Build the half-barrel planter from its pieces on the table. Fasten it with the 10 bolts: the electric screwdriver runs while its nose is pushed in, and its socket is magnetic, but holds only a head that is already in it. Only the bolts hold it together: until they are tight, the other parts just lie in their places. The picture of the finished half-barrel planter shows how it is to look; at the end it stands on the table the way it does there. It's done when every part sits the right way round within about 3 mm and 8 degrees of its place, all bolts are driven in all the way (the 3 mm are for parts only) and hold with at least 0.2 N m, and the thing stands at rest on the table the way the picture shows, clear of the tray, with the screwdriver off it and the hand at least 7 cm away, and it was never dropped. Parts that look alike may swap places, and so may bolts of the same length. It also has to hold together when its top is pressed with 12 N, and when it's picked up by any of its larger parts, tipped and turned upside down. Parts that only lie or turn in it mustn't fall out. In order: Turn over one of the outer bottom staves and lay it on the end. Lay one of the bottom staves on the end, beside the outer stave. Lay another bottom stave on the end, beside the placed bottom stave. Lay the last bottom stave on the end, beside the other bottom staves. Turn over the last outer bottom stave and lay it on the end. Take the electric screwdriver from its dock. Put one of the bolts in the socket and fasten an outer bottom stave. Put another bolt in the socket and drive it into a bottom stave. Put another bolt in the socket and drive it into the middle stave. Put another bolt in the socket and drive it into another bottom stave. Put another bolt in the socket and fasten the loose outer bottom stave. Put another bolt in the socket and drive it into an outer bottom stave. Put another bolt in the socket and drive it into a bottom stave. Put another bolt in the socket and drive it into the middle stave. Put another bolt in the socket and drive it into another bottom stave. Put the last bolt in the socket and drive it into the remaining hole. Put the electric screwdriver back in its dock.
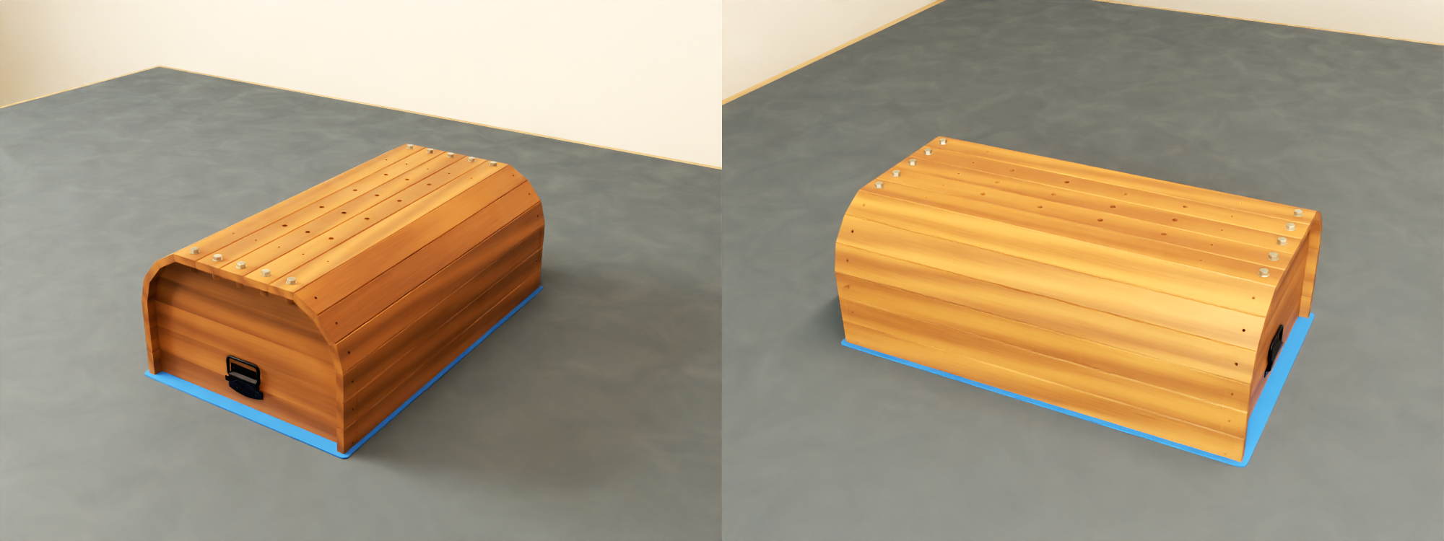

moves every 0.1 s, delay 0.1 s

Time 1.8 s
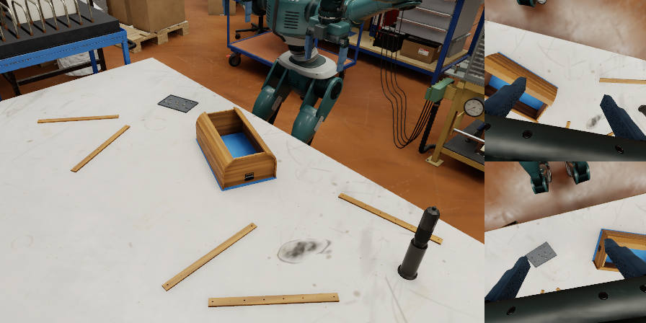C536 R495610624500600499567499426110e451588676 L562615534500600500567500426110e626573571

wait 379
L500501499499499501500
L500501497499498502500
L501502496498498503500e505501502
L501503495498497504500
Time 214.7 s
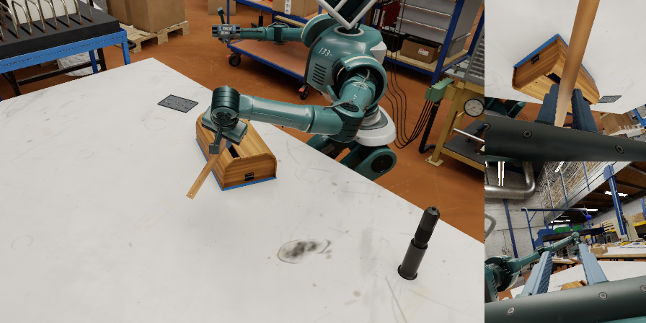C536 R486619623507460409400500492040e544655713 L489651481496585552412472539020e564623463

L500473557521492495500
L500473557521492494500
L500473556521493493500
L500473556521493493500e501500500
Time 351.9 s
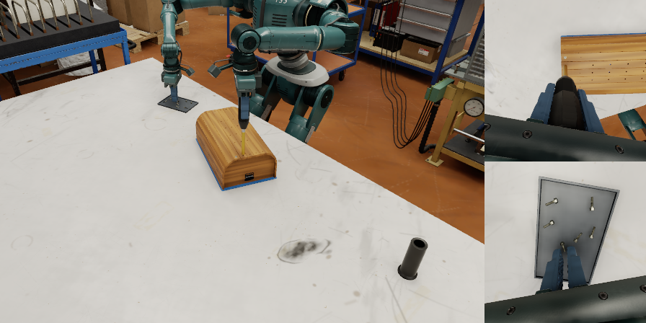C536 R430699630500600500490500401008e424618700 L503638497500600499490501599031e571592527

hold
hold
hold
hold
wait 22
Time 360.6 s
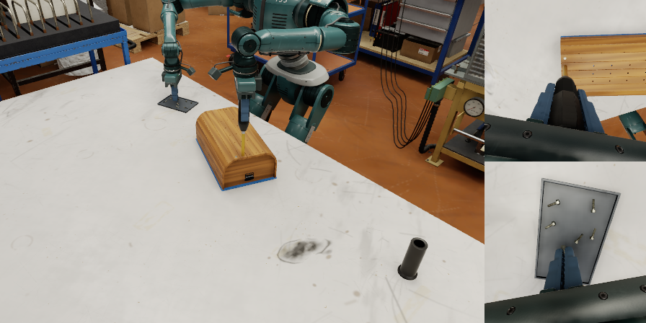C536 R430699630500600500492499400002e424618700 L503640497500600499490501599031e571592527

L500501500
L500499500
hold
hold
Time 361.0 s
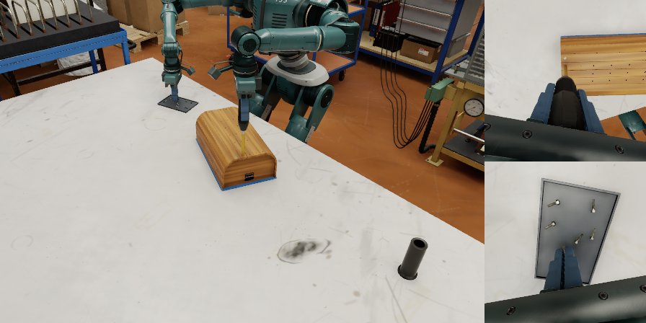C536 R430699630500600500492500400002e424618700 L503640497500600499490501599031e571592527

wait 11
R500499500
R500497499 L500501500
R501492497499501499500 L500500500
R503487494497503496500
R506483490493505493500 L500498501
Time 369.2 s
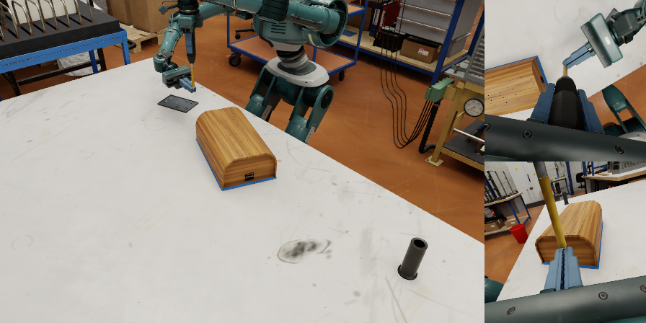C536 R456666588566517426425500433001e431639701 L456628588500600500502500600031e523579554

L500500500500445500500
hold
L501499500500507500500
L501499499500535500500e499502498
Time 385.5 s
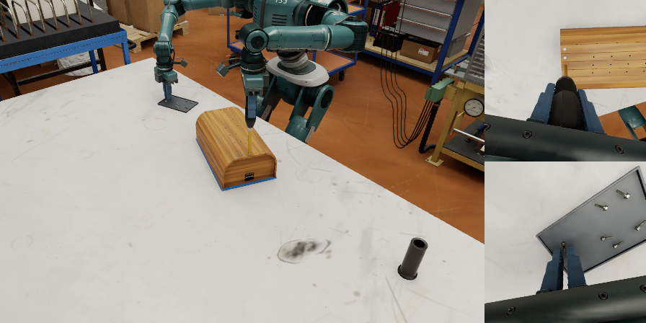C536 R422699634500600499567500426008e426622706 L508638499500600499490501599031e577591527

hold
hold
hold
hold
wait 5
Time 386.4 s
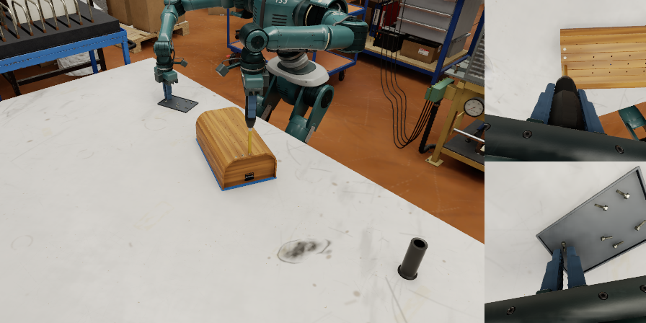C536 R422699634500600499567500426008e426622706 L508638499500600499490501599031e577591527

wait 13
R500501500500502500500 L500502500
R501503501500503500500 L500504500
R501504501 L500505500
R500505500500501500500 L500505500
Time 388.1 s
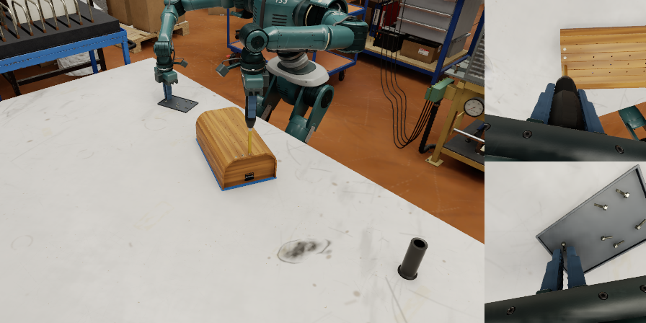C536 R422700634500600499565500424008e426622706 L508638499500600499490501599031e577591527

R500504500
R500503500 L501504500
R500502499
R500501499 L500504500
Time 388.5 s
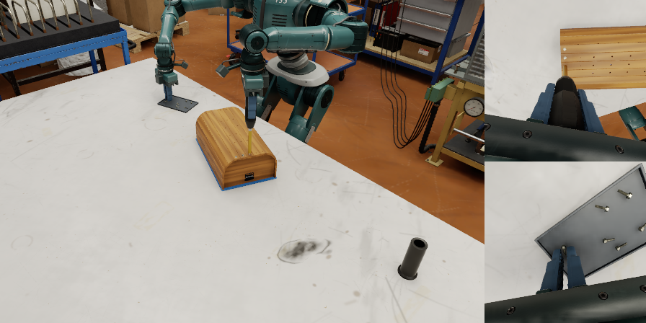C536 R422701635500600499564500424008e426623706 L508639499500600499490501599031e577592527

hold
R500500500500500500497
L500504500
hold
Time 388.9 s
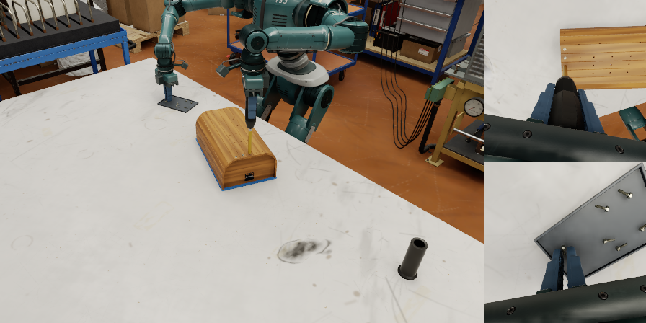C536 R422702635500600499564500424003e426623706 L508639499500600499490501599031e577592527

L500505500
R500500500500500500497
hold
hold
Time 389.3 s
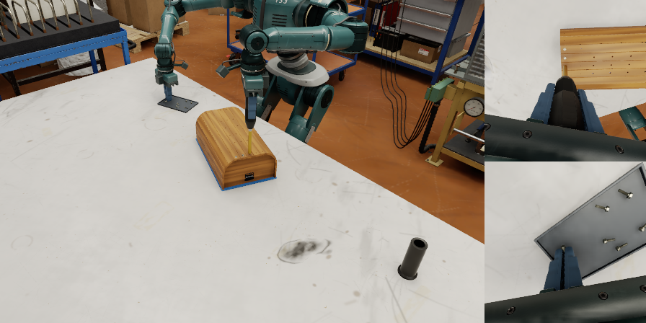C536 R422702635500600499564500424002e426623706 L508639499500600499490501599031e577592527

R500500499500500500505
hold
hold
hold
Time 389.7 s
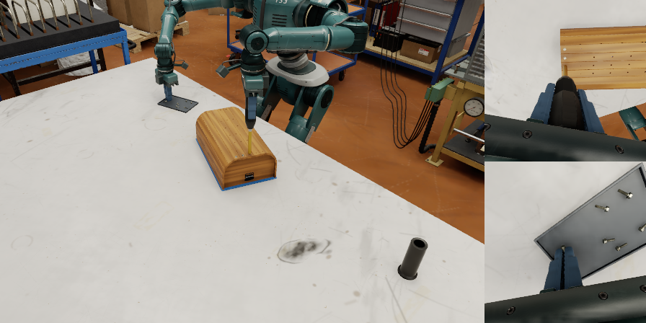C536 R422701634500600499564500424002e426623706 L508639499500600499490501599031e577592527

hold
hold
hold
L500504499
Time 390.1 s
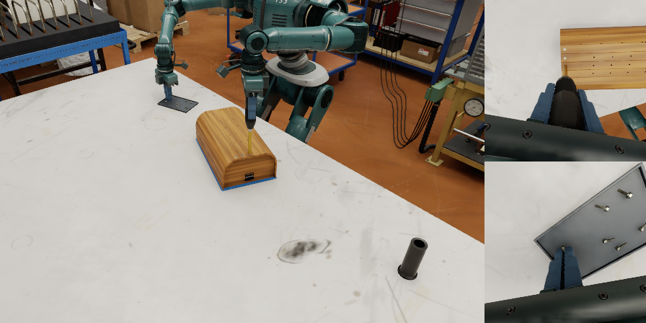C536 R422701634500600499564500424002e426623706 L508639499500600499490501599031e577592527

R500500500
R500499500 L500505500
R500497500
R500496500
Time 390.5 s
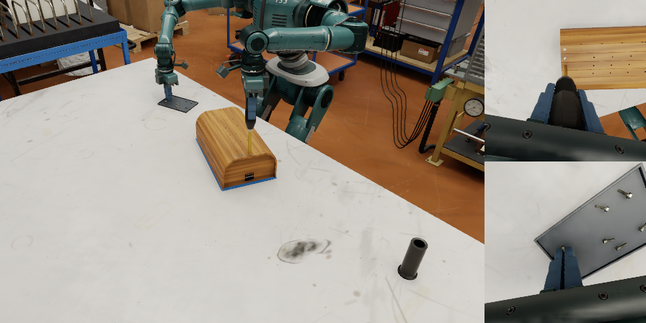C536 R422701635500600499564500424002e426623706 L508640499500600499490501599031e577592527

R500496500
R500496500
hold
hold
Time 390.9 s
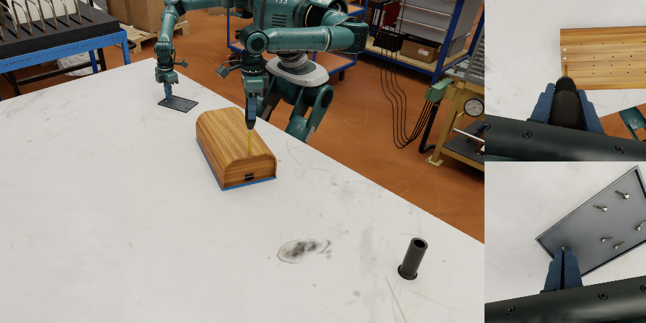C536 R422700635500600499565499424002e426622706 L508640499500600499490501599031e577592527

hold
hold
hold
hold
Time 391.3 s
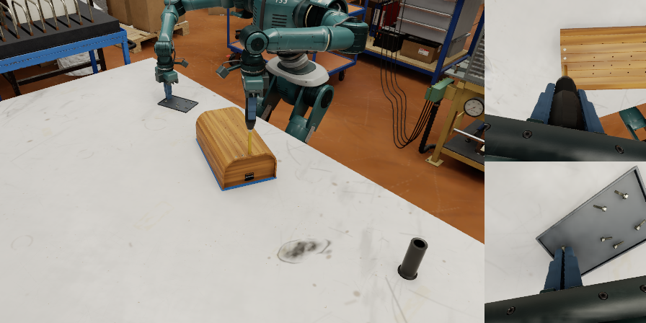C536 R422699635500600499564500424002e426622706 L508640499500600499490501599031e577592527

L500504500
hold
hold
L500504500
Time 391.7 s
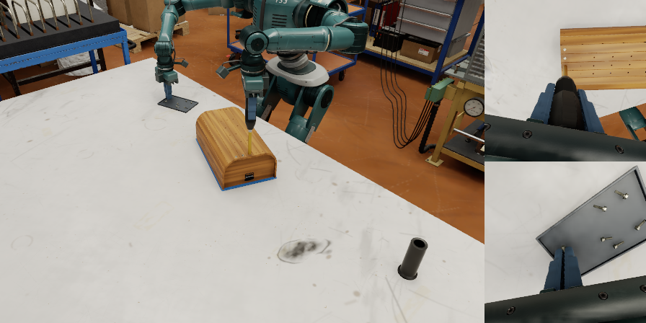C536 R422699635500600499564500424002e426622706 L508640499500600499490501599031e577592527

hold
L500504500
hold
L500504500
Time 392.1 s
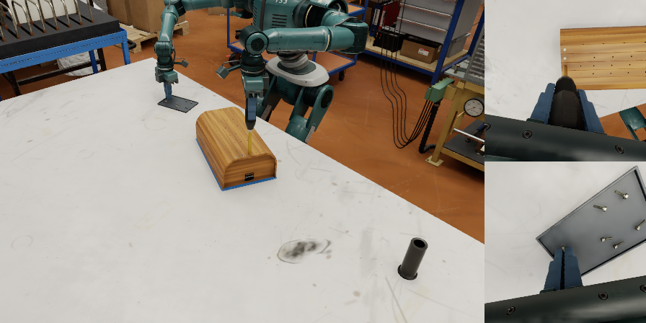C536 R422699635500600499564500424002e426622706 L508640499500600499490501599031e577592527

L500505500
hold
hold
hold
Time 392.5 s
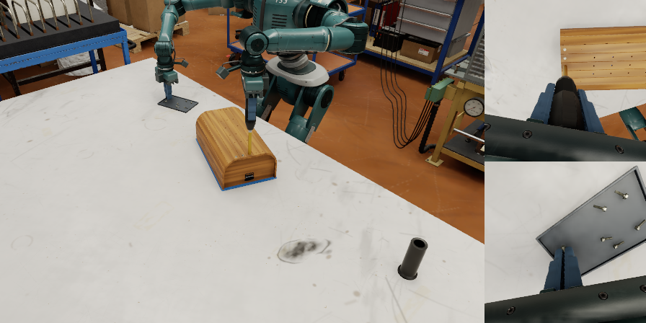C536 R422699635500600499564500424002e426622706 L508640499500600499489501599031e577592527

hold
hold
hold
L499503500
L499501500
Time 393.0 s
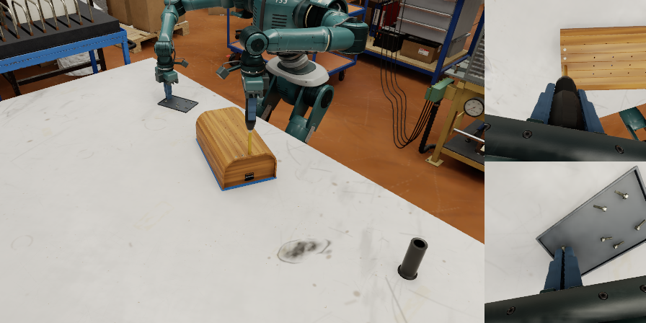C536 R422699635500600499564500424002e426622706 L508640499500600499490501599031e577592527

L499499500
hold
hold
L500501501
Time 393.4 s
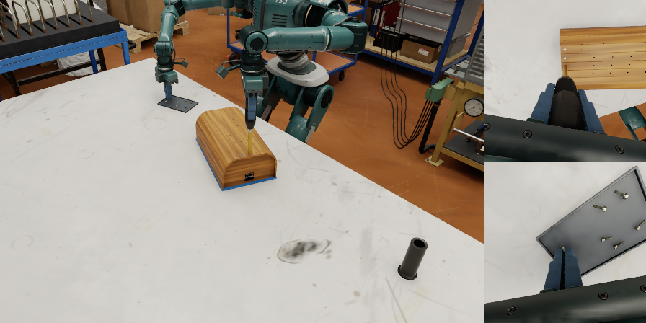C536 R422699635500600499564500424002e426622706 L508639499500600499490501599031e577592527

hold
hold
hold
hold
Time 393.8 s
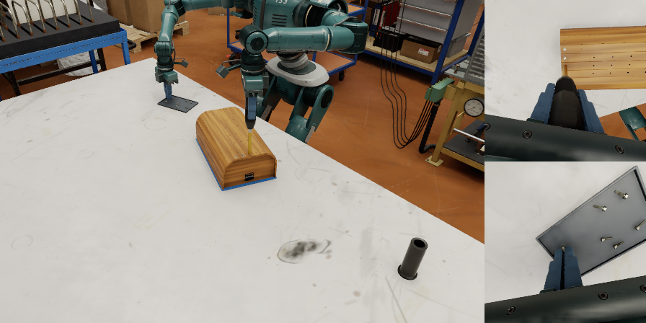C536 R422699635500600499564500424002e426622706 L508639499500600499490501599031e577592527

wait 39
R500498500
R500495499 L499501500
R501492497499501499500 L499500500
R503489494498503498500 L500500500
R506485490496507495500 L500498500
